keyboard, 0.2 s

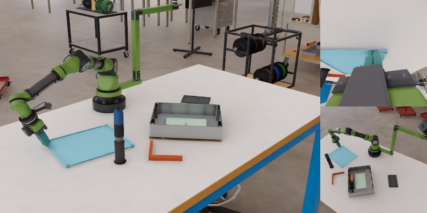R -467 774 1458, 31 91 28, -73 4 68, 6. Camera 803, 0 39 92, 100 0 0

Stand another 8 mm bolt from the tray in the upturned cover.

> a2 f2 s3 x1
